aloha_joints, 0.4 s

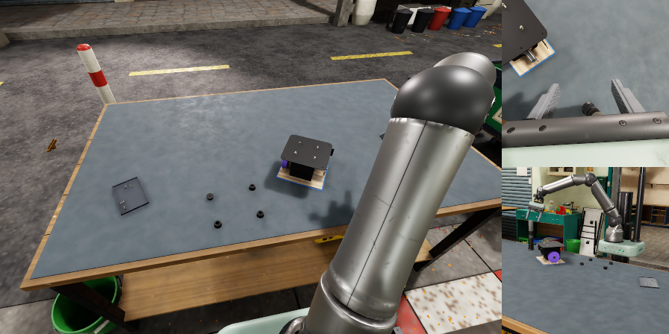R joints 34 32 -23 82 45 59 80, 528 -419 242, 50 6 -86, 40 -90 17, 75. Torso joints 441. Base. Camera 12 135 694, 69 -13 -71, -18 -98 0
[0.590, 0.563, -0.396, 1.432, 0.791, 1.028, 1.402, 0.68, 0.441, 0.000, 0.000, 0.000]

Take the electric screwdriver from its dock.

[0.579, 0.716, -0.482, 1.078, 0.483, 1.363, 1.426, 0.68, 0.441, 0.000, 0.000, 0.000]
